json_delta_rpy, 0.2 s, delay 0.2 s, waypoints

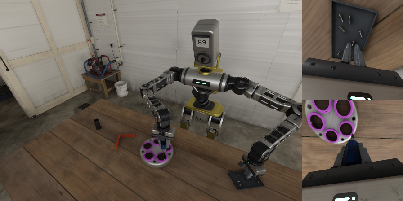R 526 -51 188, 0 0 -100, -25 97 0, 33. L 357 381 25, 0 0 -100, -79 -62 0, 10. Base. Camera 1021 246 854, -68 -50 -54, -55 83 -7

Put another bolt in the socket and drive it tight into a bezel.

{"right": {"position": {"x": -0.4, "y": -0.4, "z": -5.7}, "rotation": {"roll": -0.1, "pitch": 0.1, "yaw": 0.4}, "grip": 0.21}, "left": {"position": {"x": -0.5, "y": 0.1, "z": -8.0}}, "base": {"forward": -0.1, "left": 0.0, "turn_left": 0.0}}
